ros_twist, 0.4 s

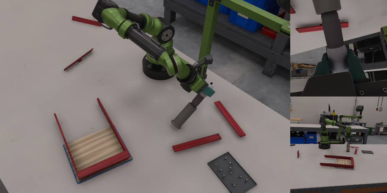R 79 328 157, -63 26 -73, -32 -94 -6, 35. Camera 744 731 910, -45 -51 -73, -75 67 0

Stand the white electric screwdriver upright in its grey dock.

twist: {linear: {x: 0.051, y: -0.013, z: 0.029}, angular: {x: 0.07, y: 0.25, z: 0.00}}
gripper: {position: 0.000}
